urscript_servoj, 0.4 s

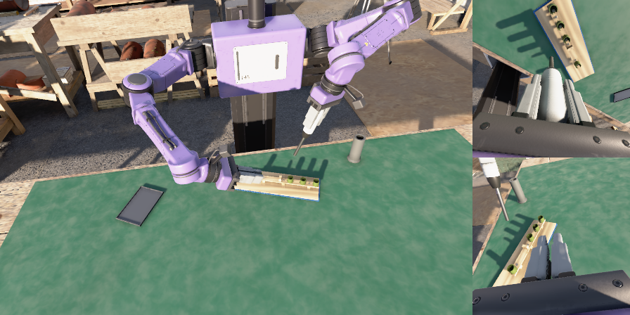R joints 94 42 73 74 5 -73 109, 584 -92 169, -8 90 -43, 100 9 0, 9. L joints 132 40 60 105 -21 -87 -73, 453 104 239, -10 -27 -96, 51 -84 18, 32. Torso joints 667. Base. Camera 1143 -174 779, -73 4 -68, 11 99 -7
servoj([1.6347, 0.7330, 1.2825, 1.2885, 0.0803, -1.2678, 1.9043]) # right
rq_move(230) # right
servoj([2.2968, 0.7066, 1.0457, 1.8313, -0.3586, -1.5234, -1.2795]) # left
rq_move(169) # left
set_torso([0.667])
set_base([0.000, 0.000, 0.0000])

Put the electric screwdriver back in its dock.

servoj([1.6327, 0.7334, 1.2816, 1.2895, 0.0787, -1.2646, 1.9022]) # right
rq_move(229) # right
servoj([2.4874, 0.9145, 0.9540, 1.9470, -0.3464, -1.7721, -1.2194]) # left
rq_move(255) # left
set_torso([0.668])
set_base([0.000, 0.000, 0.0003])
